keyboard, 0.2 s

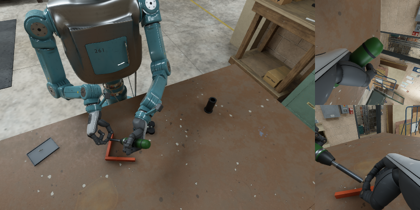R -182 651 309, 64 67 -36, -47 -3 -88, 0, tips 18 40 106, 19 53 107, 7 45 63. L -107 521 218, -63 -41 -65, -15 -76 63, 0, tips 35 -64 103, 20 -38 67, 5 -38 66. Base. Camera 744, 2 79 61, 100 -3 0

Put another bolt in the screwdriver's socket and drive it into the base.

R> f1 thumb 0 -5 2 index -1 5 3
